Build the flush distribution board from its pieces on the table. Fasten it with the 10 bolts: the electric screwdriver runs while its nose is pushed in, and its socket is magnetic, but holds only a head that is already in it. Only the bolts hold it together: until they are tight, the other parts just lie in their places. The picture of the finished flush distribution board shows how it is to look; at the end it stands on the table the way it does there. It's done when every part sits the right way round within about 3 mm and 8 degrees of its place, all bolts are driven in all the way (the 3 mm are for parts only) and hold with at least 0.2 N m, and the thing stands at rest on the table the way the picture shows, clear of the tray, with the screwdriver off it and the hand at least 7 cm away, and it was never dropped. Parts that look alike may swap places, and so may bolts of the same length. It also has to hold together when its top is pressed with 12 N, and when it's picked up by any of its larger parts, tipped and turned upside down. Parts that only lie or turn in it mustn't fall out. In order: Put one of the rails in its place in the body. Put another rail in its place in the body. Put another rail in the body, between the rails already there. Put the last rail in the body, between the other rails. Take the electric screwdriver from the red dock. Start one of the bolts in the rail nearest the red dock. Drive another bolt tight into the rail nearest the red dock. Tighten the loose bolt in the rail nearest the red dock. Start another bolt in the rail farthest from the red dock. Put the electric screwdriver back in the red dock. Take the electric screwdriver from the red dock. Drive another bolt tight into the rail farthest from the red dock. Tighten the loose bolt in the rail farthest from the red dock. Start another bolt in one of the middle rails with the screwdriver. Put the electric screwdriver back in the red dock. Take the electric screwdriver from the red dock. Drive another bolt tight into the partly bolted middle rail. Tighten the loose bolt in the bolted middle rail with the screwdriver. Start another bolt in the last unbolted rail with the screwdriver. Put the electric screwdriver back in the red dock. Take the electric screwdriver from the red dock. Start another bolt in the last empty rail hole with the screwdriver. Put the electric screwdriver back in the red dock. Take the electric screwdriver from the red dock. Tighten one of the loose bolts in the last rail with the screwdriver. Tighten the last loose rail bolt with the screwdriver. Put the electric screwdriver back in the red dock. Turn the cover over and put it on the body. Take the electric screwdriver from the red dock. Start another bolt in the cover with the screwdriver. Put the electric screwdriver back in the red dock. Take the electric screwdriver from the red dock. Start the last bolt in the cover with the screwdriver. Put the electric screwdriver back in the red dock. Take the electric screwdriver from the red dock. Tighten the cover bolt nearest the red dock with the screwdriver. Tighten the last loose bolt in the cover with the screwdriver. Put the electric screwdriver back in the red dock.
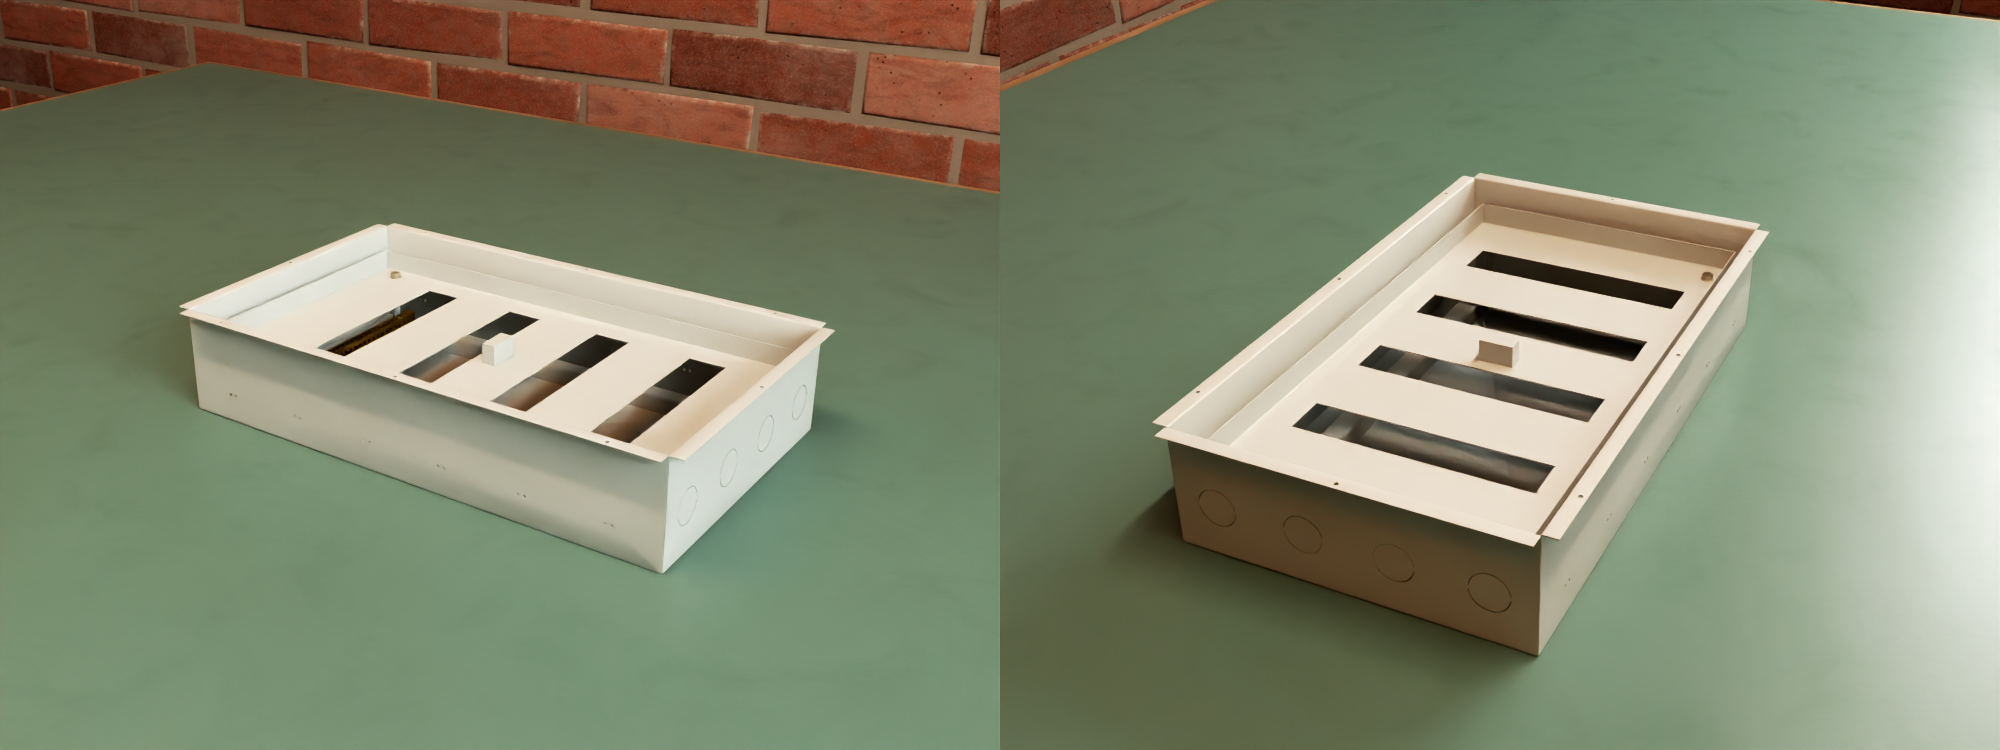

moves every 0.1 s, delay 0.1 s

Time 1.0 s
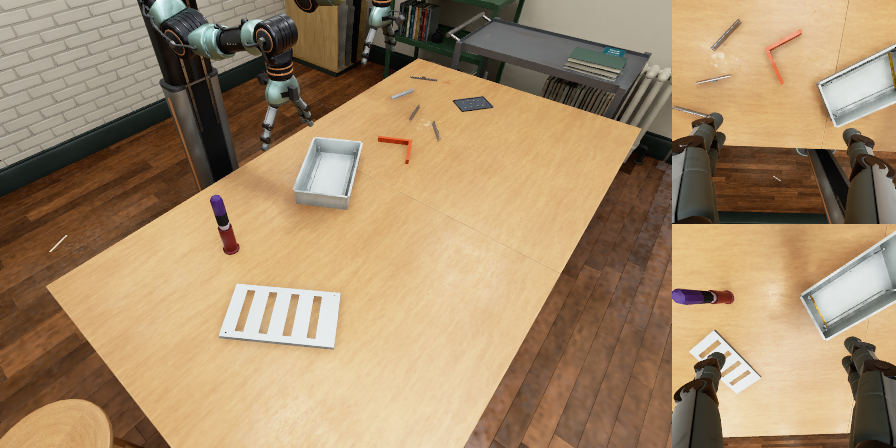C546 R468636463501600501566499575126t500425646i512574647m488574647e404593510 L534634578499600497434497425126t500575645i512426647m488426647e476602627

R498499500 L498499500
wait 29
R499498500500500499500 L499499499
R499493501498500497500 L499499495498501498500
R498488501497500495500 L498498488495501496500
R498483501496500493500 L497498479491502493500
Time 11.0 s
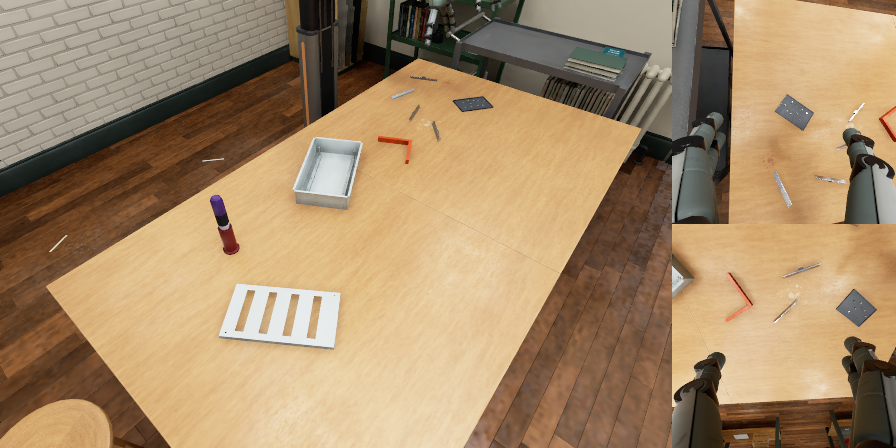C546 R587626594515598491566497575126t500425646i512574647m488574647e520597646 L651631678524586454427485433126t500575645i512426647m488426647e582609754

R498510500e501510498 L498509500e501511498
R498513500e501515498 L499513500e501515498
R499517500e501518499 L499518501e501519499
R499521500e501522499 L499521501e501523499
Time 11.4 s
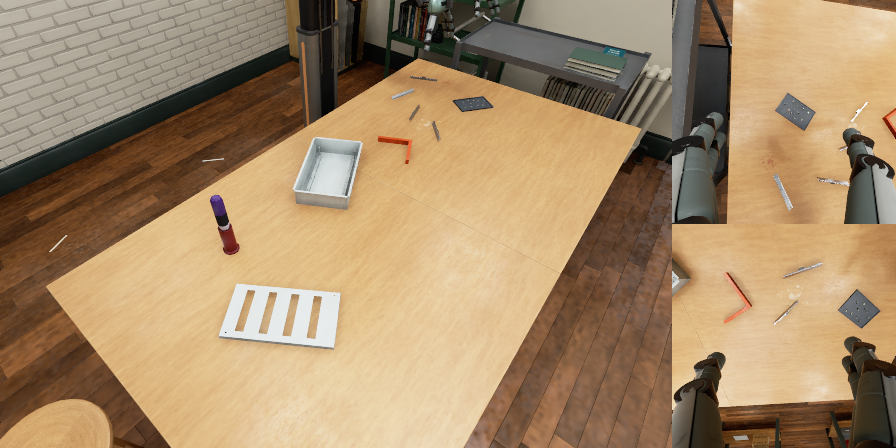C546 R587632593515598491566497575126t500425646i512574647m488574647e520602646 L651637677524586454427485433126t500575645i512426647m488426647e582613754

R499525501e501526499 L499524500e501526498
R498529501e501530499 L498528500e501530498
R499530500e502533498 L498530500e502534498
R499533500e503539497 L499534501e503540498
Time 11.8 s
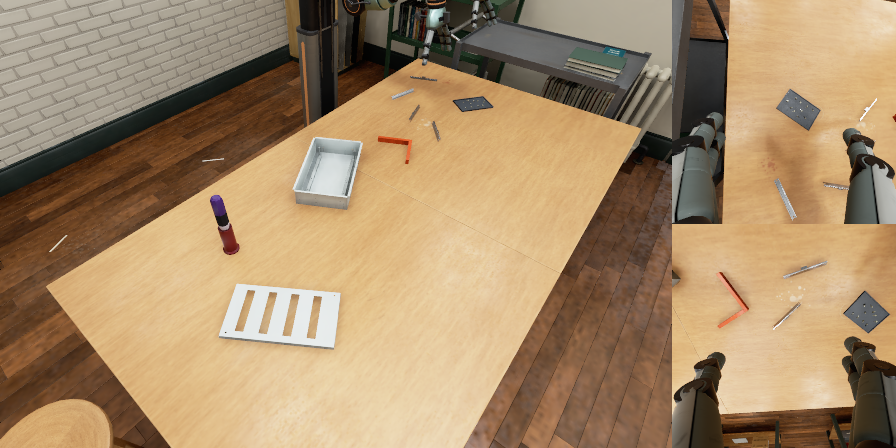C546 R587644594515598491566497575126t500425646i512574647m488574647e519612646 L651649677524586454427485433126t500575645i512426647m488426647e582623754

R499535500e504544497 L499535501e505546498
R499536500e505549496 L499535500e507551497
R499536501e507554496 L499535500e509557497
R499534500e509558495 L499534501e511562497
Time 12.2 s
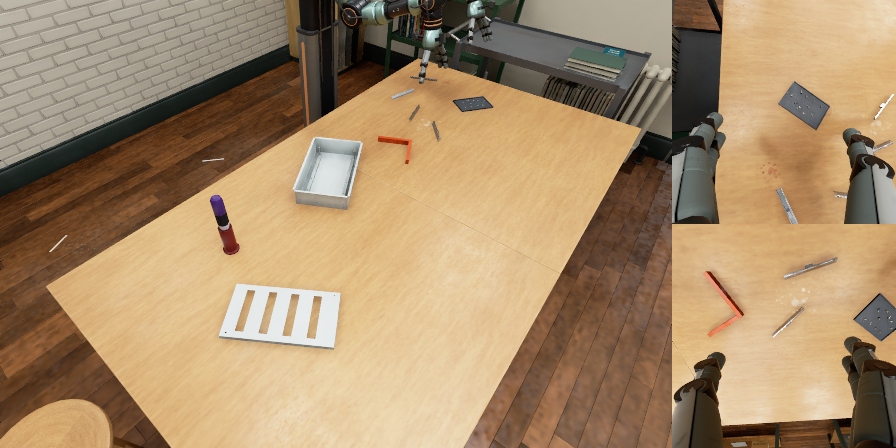C546 R587660593515598491566497575126t500425646i512574647m488574647e518623647 L651665677524586454427485433126t500575645i512426647m488426647e580634754

R499535500e511563494 L498535501e512567497
R500533500e513566493 L499533500e514571496
R500531501e514568493 L499531500e516574496
R500527500e515569492 L499527500e517575497
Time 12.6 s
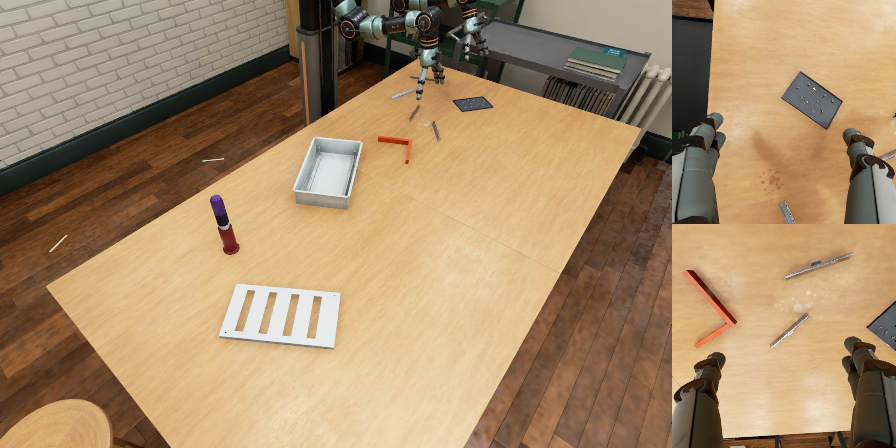C546 R587676593516598491566496575126t500425646i512574647m488574647e516635647 L651680677524586454427485433126t500575645i512426647m488426647e578645754

R499525500e516569492 L498525501e518576497
R499521500e517568491 L499521501e519575497
R500517500e517564491 L499517500e519571496
R500512500e518559491 L499512500e519566496
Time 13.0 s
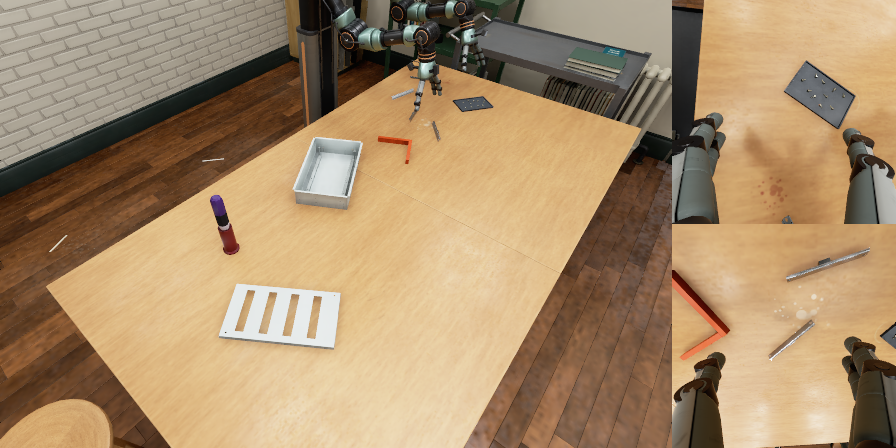C546 R586687594516598491566496575126t500425646i512574647m488574647e516645647 L651691678524586454427485433126t500575645i512426647m488426647e578655754

R500507500e517552492 L499508501e519559496
R500503500e516544492 L500503501e518550497
Re514535492 L499500500e516541496
Re512527493 L499499500e513532496
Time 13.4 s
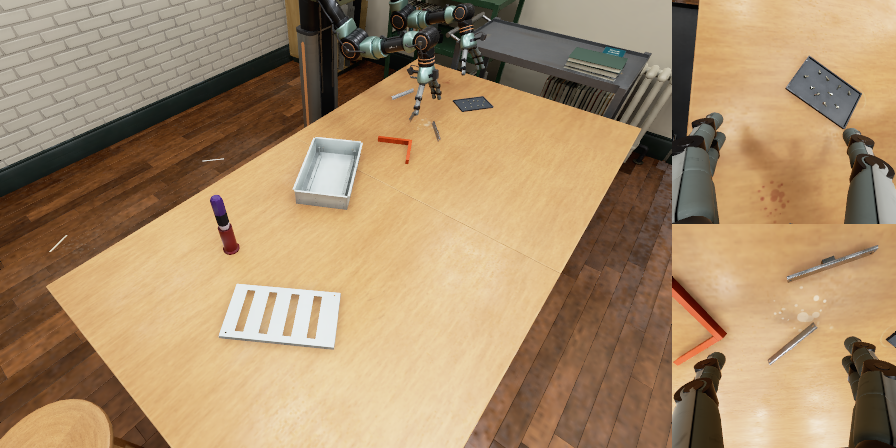C546 R587690593516598491566496575126t500425646i512574647m488574647e517654647 L651694677524586454427485433126t500575645i512426647m488426647e579664754

Re509520495 Le510524497
Re506512496 Le507514498
hold
hold
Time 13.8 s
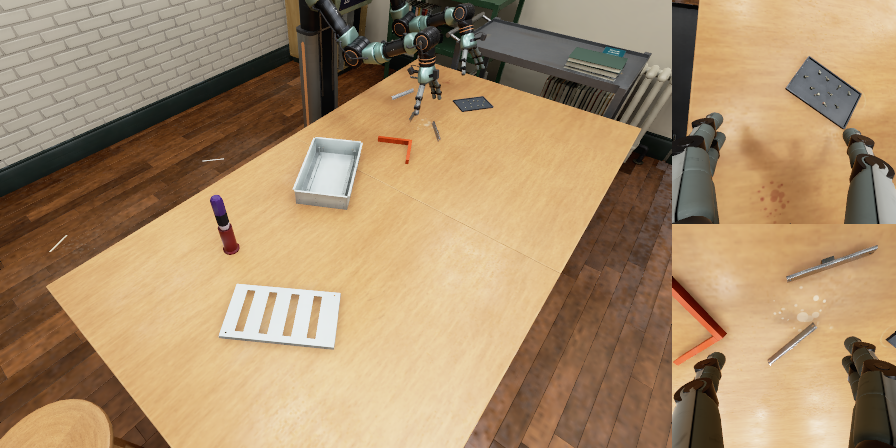C546 R587690593515598491566497575126t500425646i512574647m488574647e520661646 L652694677524585454427485433126t500575645i512426647m488426647e582672754

hold
hold
hold
hold
hold
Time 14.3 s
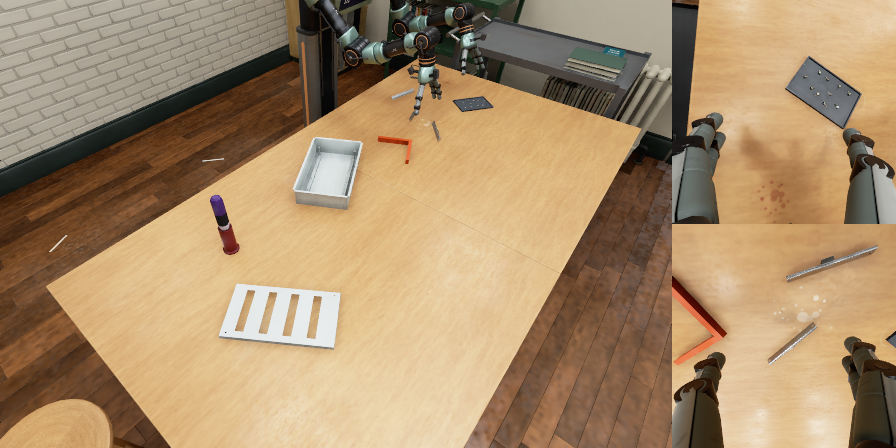C546 R587690593515598491566497575126t500425646i512574647m488574647e520661645 L651694677524586454427485433126t500575645i512426647m488426647e582672754

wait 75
Rt500506500i500494500m500494500
R500500500500502500500t500512500i500488500m500488500
R502502500501504500500t500511500i500489500m500489500
R504504501502506500500t500510499i500490499m500490499
R505506501502508501500t500507500i500489500m500489500
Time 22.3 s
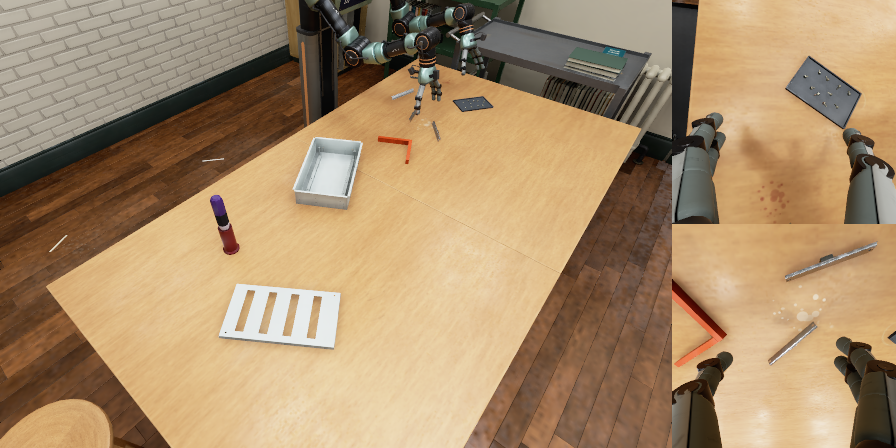C546 R587690593515599491568496573111t500435646i512563647m488563647e520660645 L651694678524586454427485433126t500575645i512426647m488426647e582672754

R507507500502510501500t500506500i500489500m500489500
R507507500503512501500t500505500i500488500m500488500
R506508500503512501500t500506500i500489498m500489498
R506508500503512500500t500507500i500489494m500489494
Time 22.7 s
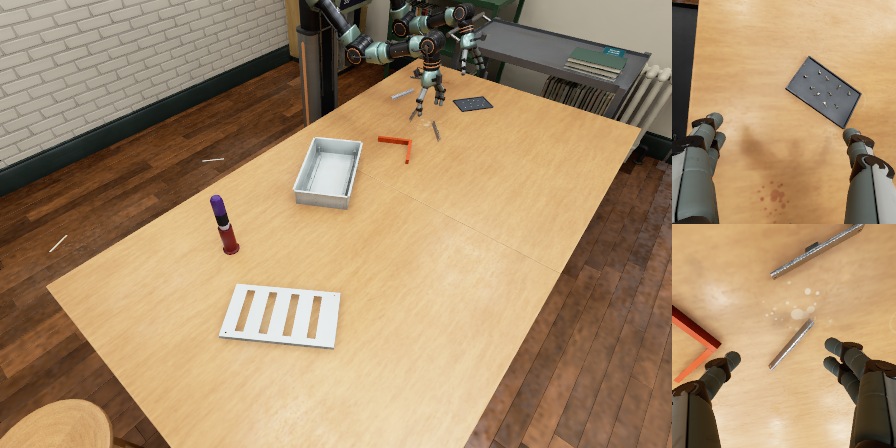C546 R590694594512599493578495562090t500443646i512551647m488551647e522658644 L651694678524586454427485433126t500575645i512426647m488426647e582672754

R506508501503512500500t500508500i500488488m500488488
R505508501502512501500t500509499i500488486m500488486
R505507502502512501500t500509495i500489490m500489490
R504507502502512501500t500509492i500490495m500490495
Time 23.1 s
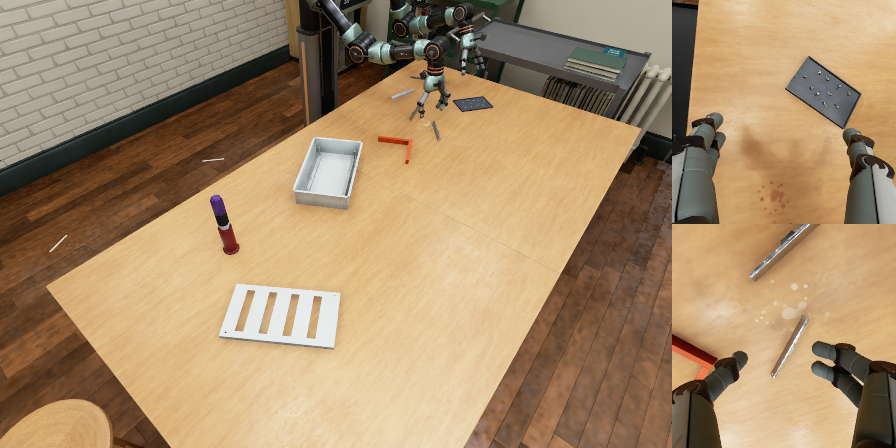C546 R593698594509599495589494546066t500452646i512535636m488535636e525656642 L651694677524586454427485433126t500575645i512426647m488426647e582672754

R504507502502512502500t500510488i500490498m500490498
R505507502502513502500t500512488i500494499m500494499
R504508502502512501500t500510491i500496499m500496499
R503507502502512501500t500508496i500498500m500498500
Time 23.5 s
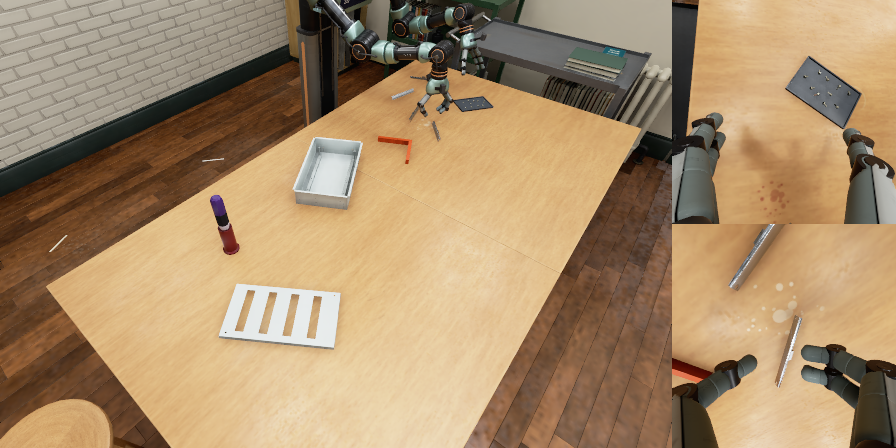C546 R595702594505600497596496528041t500466634i512524631m488524631e527653641 L651694677524586454427485433126t500575645i512426647m488426647e582672754

R502507503502513502500t500506499
R502507503501512502500t500505500
R502506502501510501500t500505500
R501505502501508501500t500505499i500498499m500498499
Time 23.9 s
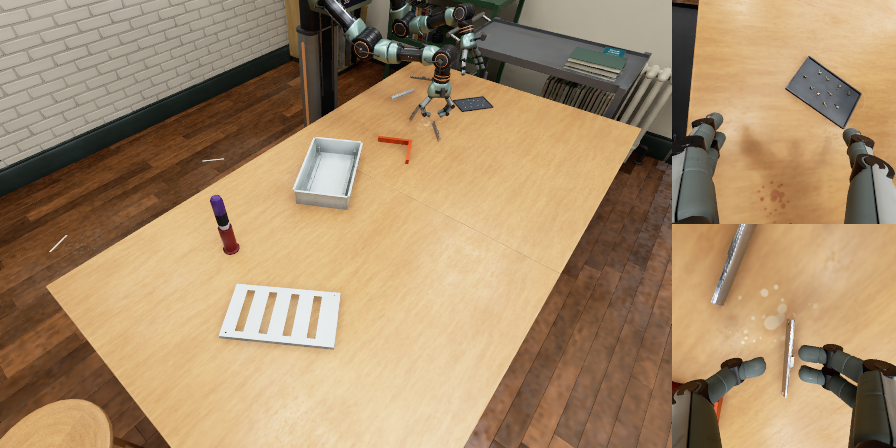C546 R597705595502600499600498509030t500474630i512522631m488522631e529650639 L651694677524586454427485433126t500575645i512426647m488426647e582672754

R500503502501506501500t500505498i500497498m500497498
R500501502501504500500t500501500i500501500m500501500
Rt500499501i500501501m500501501
Rt500498501
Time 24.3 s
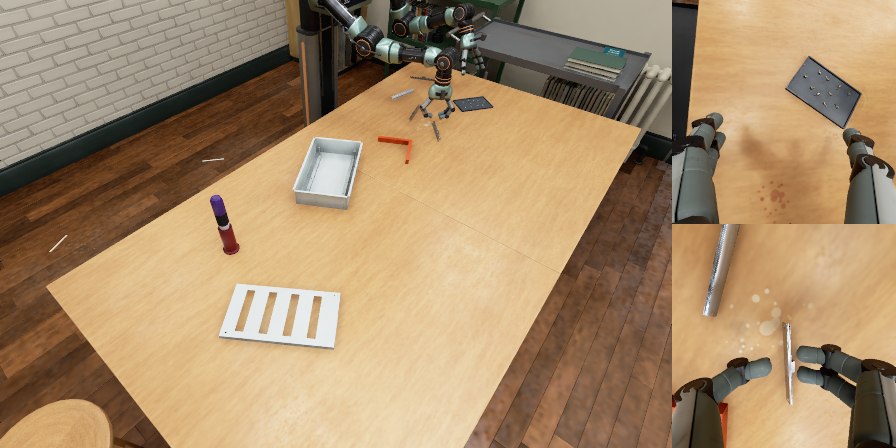C546 R598707596501600501600499500023t500480628i512520630m488520630e530648638 L651694677524586454427485433126t500575645i512426647m488426647e582672754

hold
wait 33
R498500500
R498506500
R498512500
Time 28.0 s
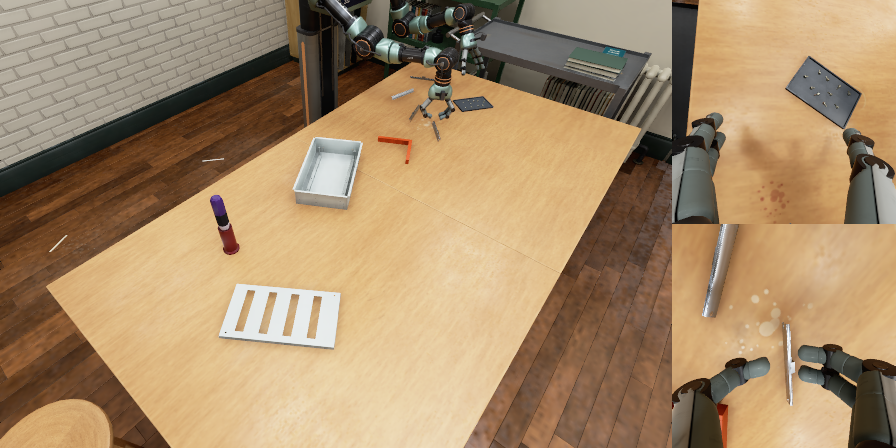C546 R598708596501600501600499499027t500478629i512521631m488521631e530649638 L651694678524586454427485433126t500575645i512426647m488426647e582672754

R498517500
R498519500
R497515500
R495508500
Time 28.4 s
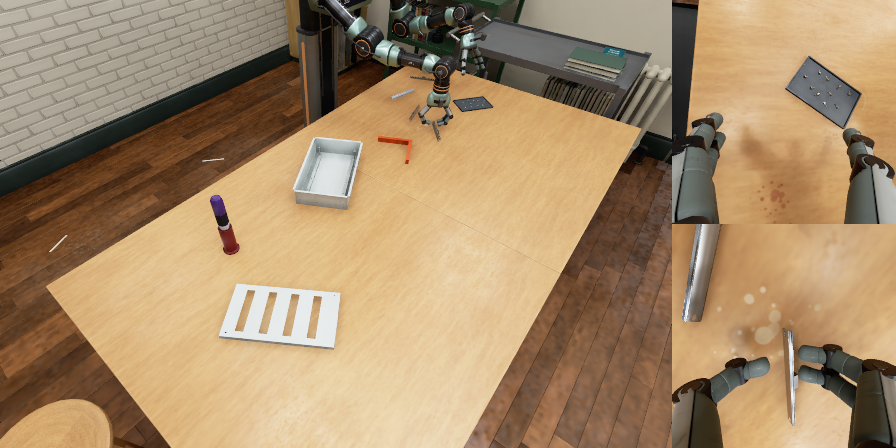C546 R597716596501600501600499499027t500478629i512521631m488521631e530648638 L651695677524586454427485433126t500575645i512426647m488426647e582672754

R493503501
R491499501
R491497500
R492496500
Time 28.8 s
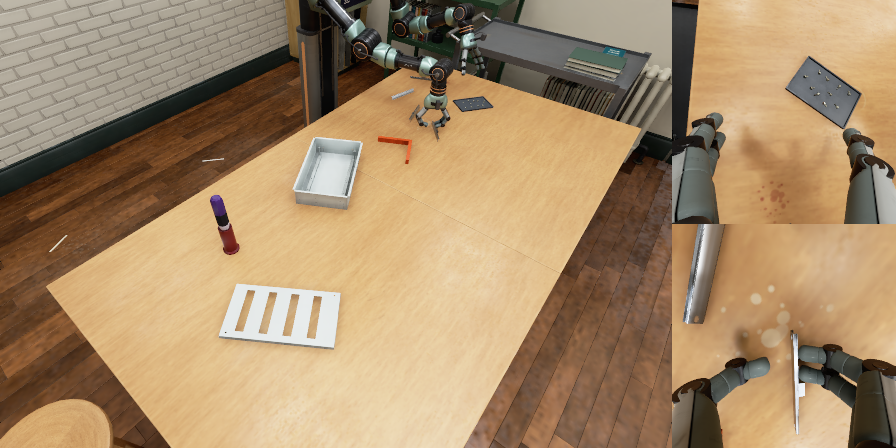C546 R595717596501600501600499499027t500478629i512521631m488521631e528651639 L651694678524586454427485433126t500575645i512426647m488426647e582672754

R495492498
R497488495
R502485487
R505486481
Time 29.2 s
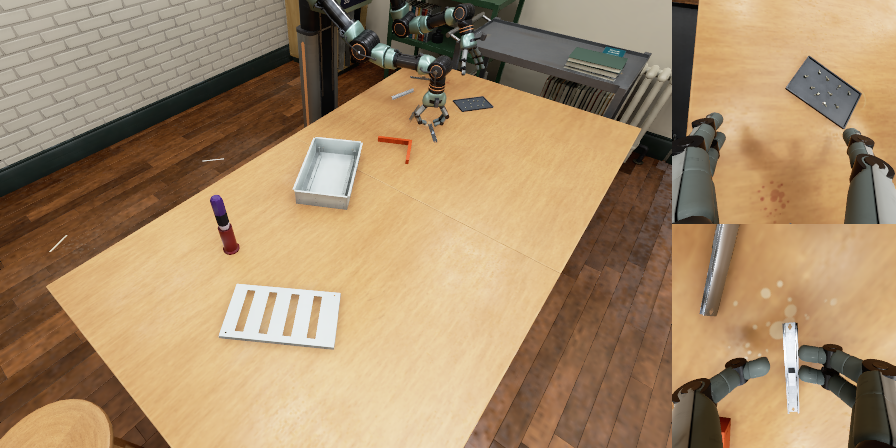C546 R593713594501600501600499499027t500478629i512521631m488521631e526653639 L651694678524586454427485433126t500575645i512426647m488426647e582672754

R505490482
R503493486
R501495494
R499497499
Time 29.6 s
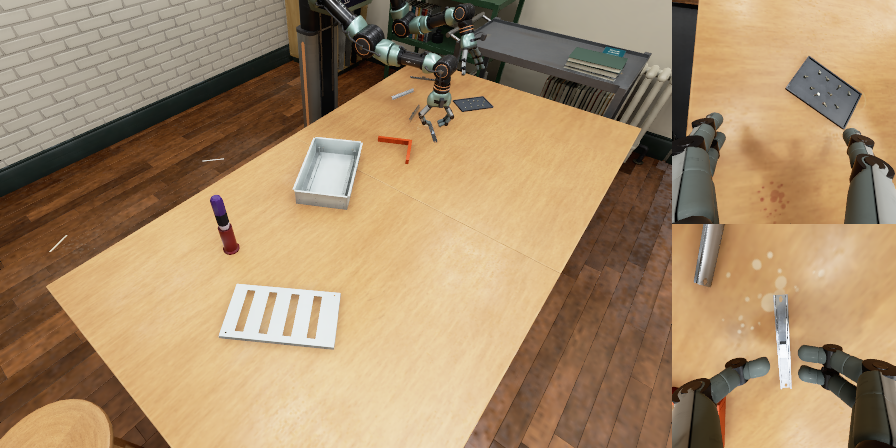C546 R596710587501600501600499499027t500478629i512521631m488521631e529645632 L651695677524586454427485433126t500575645i512426647m488426647e582672754

hold
hold
hold
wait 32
R499503501
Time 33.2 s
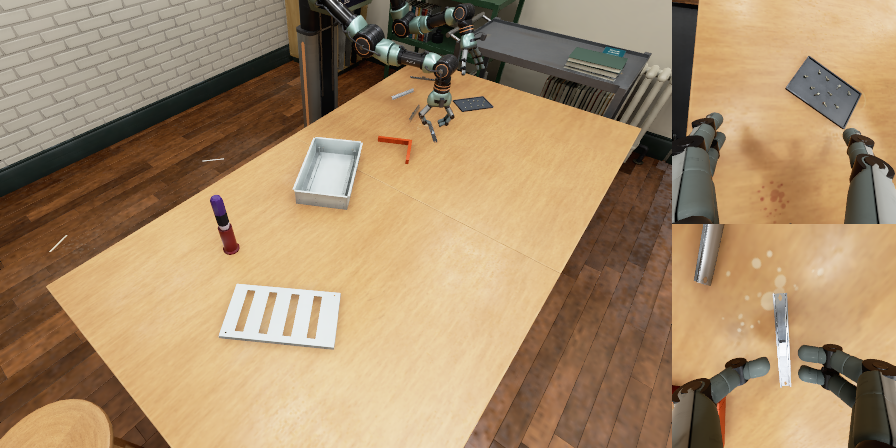C546 R596710587501600501600499499027t500478629i512521631m488521631e530645632 L651694677524586454427485433126t500575645i512426647m488426647e582672754

R498507501499500500500
R498511501
R498514501
R498513500
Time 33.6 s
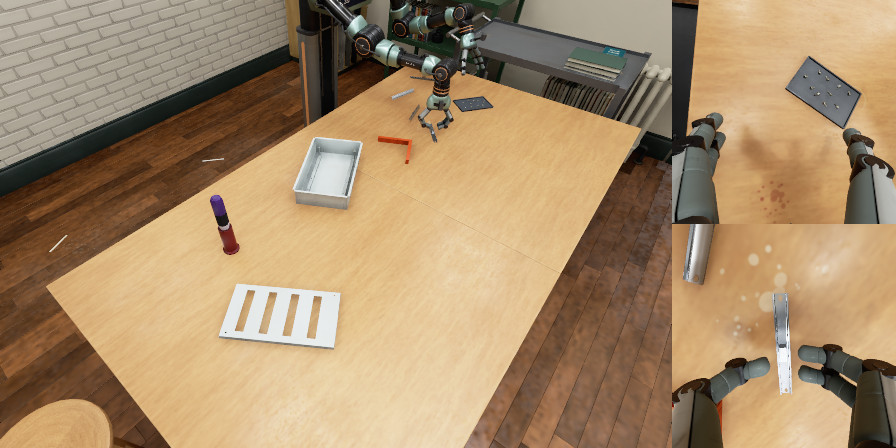C546 R595714587501600500600499499027t500478629i512521631m488521631e530645632 L651694678524586454427485433126t500575645i512426647m488426647e582672754

R498511500
R499506501
R499503501
hold
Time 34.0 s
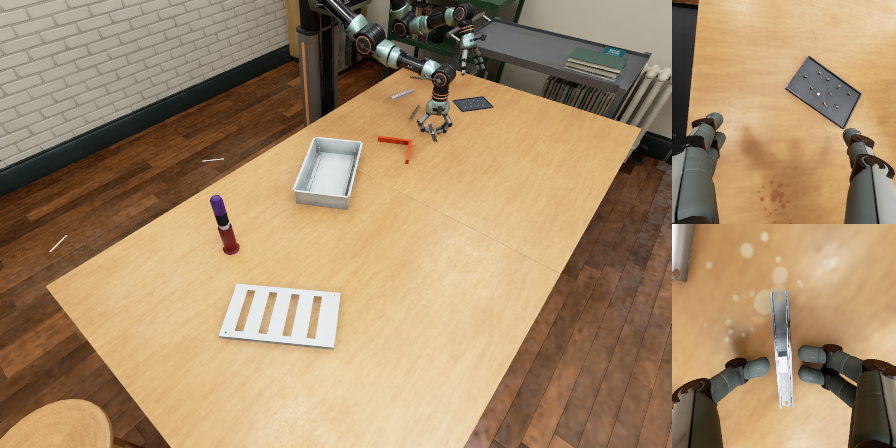C546 R596718587501600500600499499027t500478629i512521631m488521631e530643631 L651694677524586454427485433126t500575645i512426647m488426647e582672754

hold
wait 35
R498500501t500502500i500499500m500499500
Rt500506500i500495500m500495500
hold
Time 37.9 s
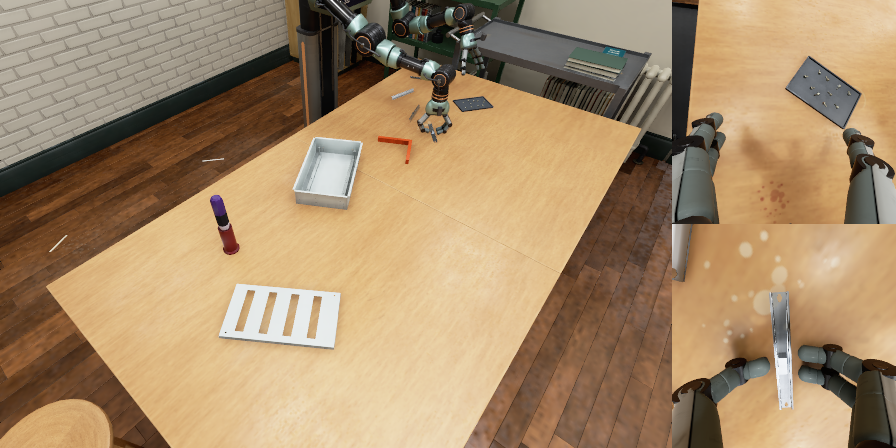C546 R595719587501600500600499499026t500478629i512521631m488521631e530643631 L651694677524586454427485433126t500575645i512426647m488426647e582672754

Ri500495500m500495500
Rt500502500i500495500m500495500
Rt500502500i500495500m500495500
Rt500502500i500495500m500495500
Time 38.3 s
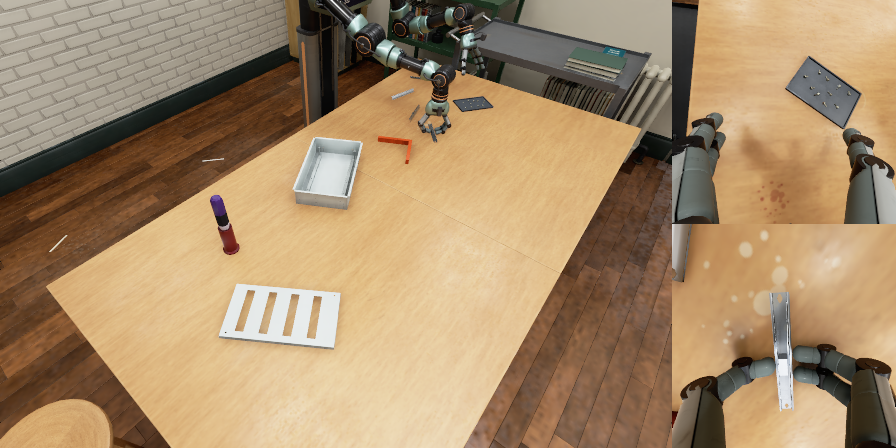C546 R595719587501600500600499499015t500483629i512516631m488516631e530643631 L651694677524586454427485433126t500575645i512426647m488426647e582672754

Rt500503500i500495500m500495500
Rt500500499i500499499m500499499
Rt500502498i500498498m500498498
hold
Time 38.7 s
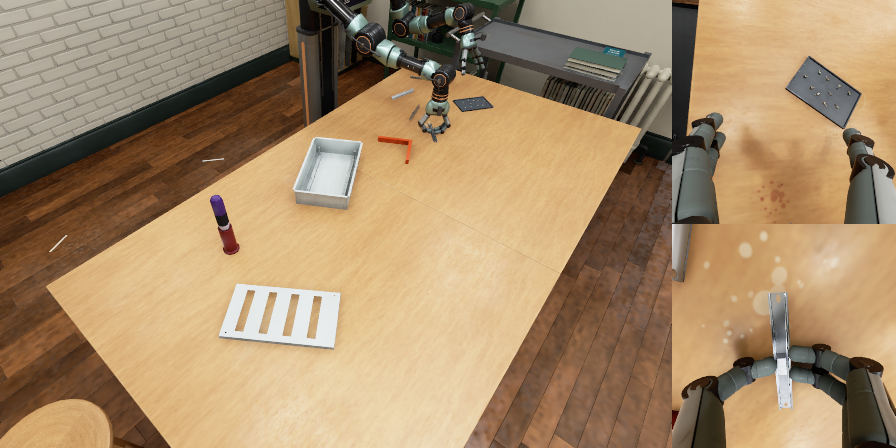C546 R596719587501600500600499499010t500485629i512512631m488512631e530643631 L651694678524586454427485433126t500575645i512426647m488426647e582672754

Rt500503499i500497499m500497499
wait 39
R498498500
R498494500
R499487500i500497499m500497499
R497481499501499500500t500503499
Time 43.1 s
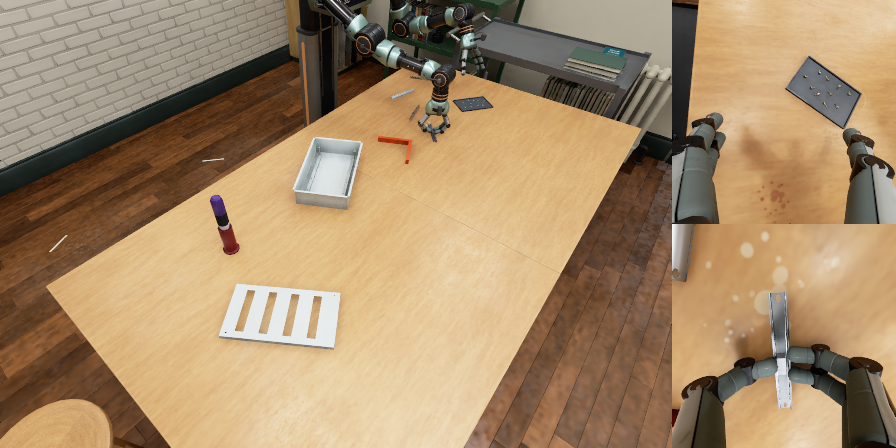C546 R595718587501600500600499499009t500486629i512511630m488511630e530644631 L651695677524586454427485433126t500575645i512426647m488426647e582672754

R492477495502497500500i500496498m500496498
R484478487503494501500t500504498
R477482479505491501500
R471485472507489500500t500505498
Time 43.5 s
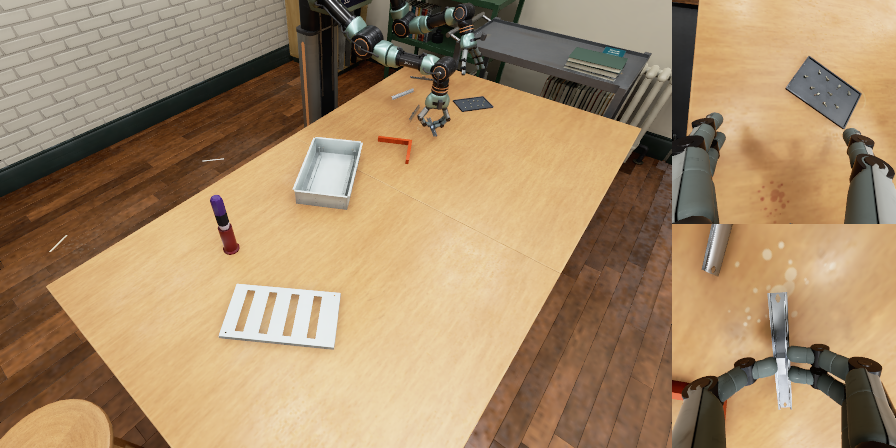C546 R592710584500600502600500504008t500486629i512511631m488511631e528645630 L651694678524586454427485433126t500575645i512426647m488426647e582672754

R465487466507487499500
R462488463506485497500
R463487466505485496500
R462486467504485496500
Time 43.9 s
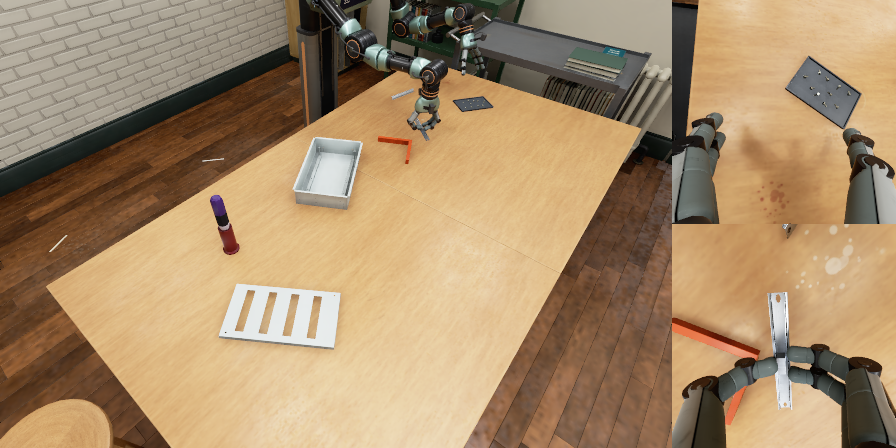C546 R578704570501599512597496524008t500486629i512511631m488511631e520644618 L651694677524586454427485433126t500575645i512426647m488426647e582672754

R461487469504484495500
R458488469503483494500
R458491473502483494500
R455493476501483494500
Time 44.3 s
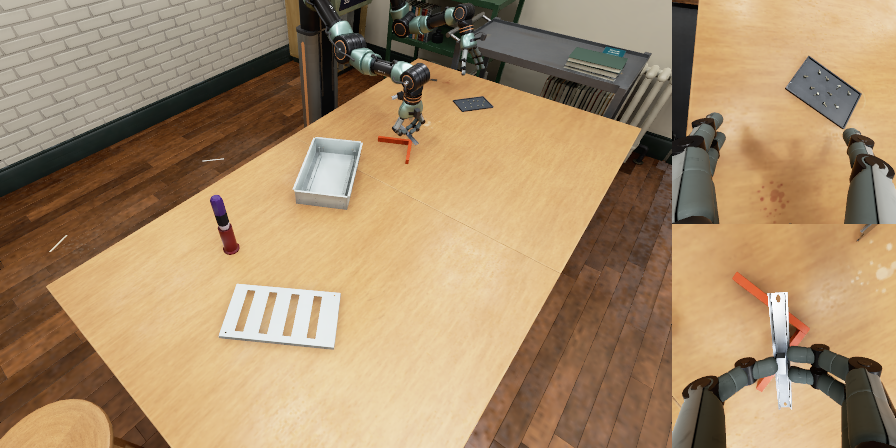C546 R561699556505598518588487546008t500486629i512511631m488511631e509643608 L651694677524586454427485433126t500575645i512426647m488426647e582672754

R453494478500482494500
R453496481500482494500
R452498483500481495500
R451500487500481495500
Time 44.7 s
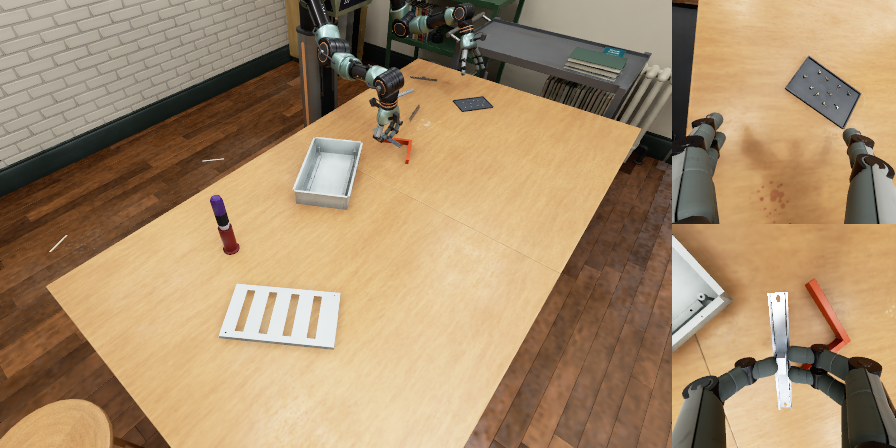C546 R541697546509597521570479568008t500486629i512511631m488511631e494644602 L651694677524586454427485433126t500575645i512426647m488426647e582672754

R450502490501481496500
R449504493501481497500t500504497
R449505496500481497500
R452506499501482497500
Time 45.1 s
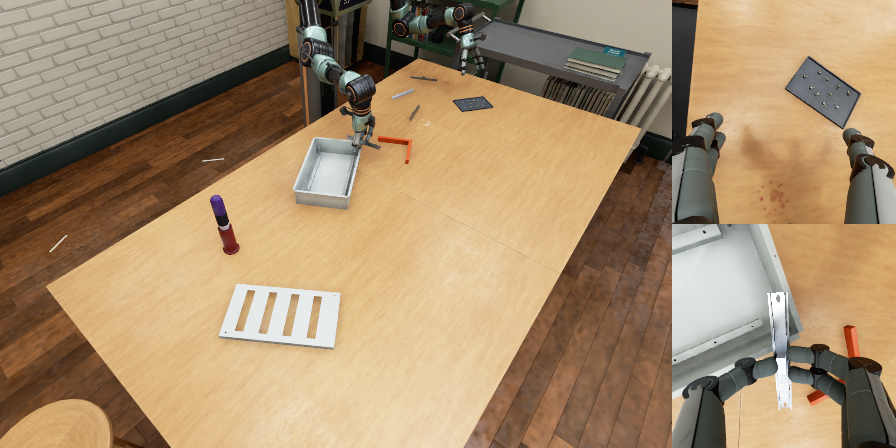C546 R520698541508597524546475585008t500486629i512511631m488511631e479644599 L651694677524586454427485433126t500575645i512426647m488426647e582672754

R458505501501485497500
R465505502501488498500
R478503502501492499500t500505498i500495498m500495498
R487501502500495500500
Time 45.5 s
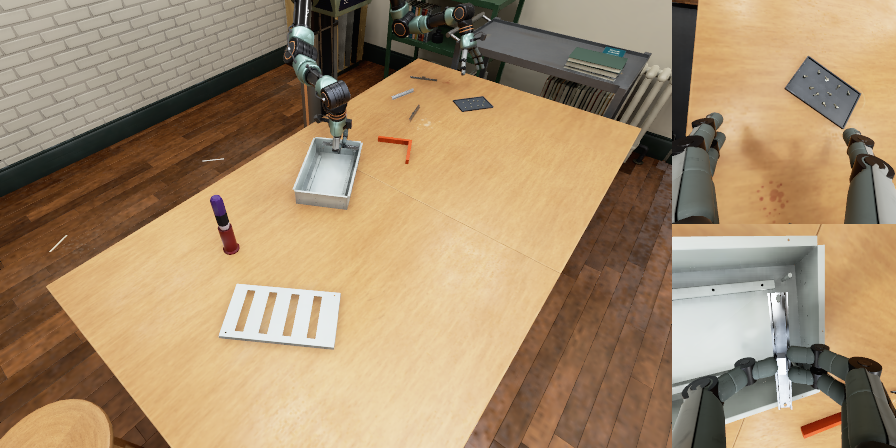C546 R501701540506596527524472593008t500486629i512511631m488511631e466644599 L651694677524586454427485433126t500575645i512426647m488426647e582672754

hold
hold
R500498501500500500500
hold
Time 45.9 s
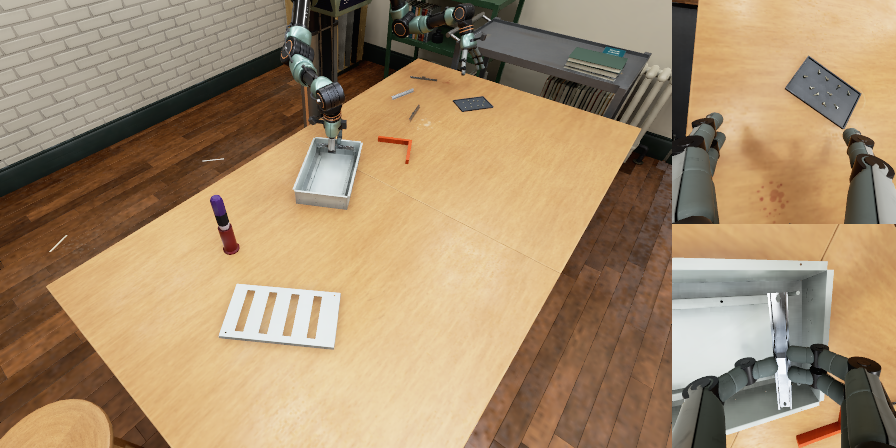C546 R498701541505596528520472594008t500486629i512511631m488511631e464644599 L651694677524586454427485433126t500575645i512426647m488426647e582672754

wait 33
R499499501
R499502502
R499505502
R500510502
R500514501
